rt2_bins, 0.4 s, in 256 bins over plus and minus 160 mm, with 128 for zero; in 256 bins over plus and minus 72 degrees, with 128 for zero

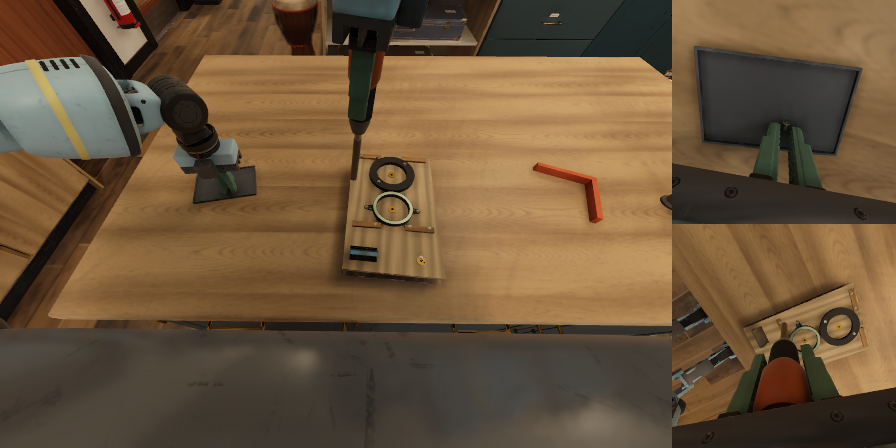R 482 -27 294, 1 3 -100, 97 -26 0, 37. L 569 264 19, 0 0 -100, 9 -100 0, 11. Base. Camera 206 1 458, 51 1 -86, 1 -100 0

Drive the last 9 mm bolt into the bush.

0 128 128 128 128 128 128 254 128 129 124 128 128 128 230 128 128 128
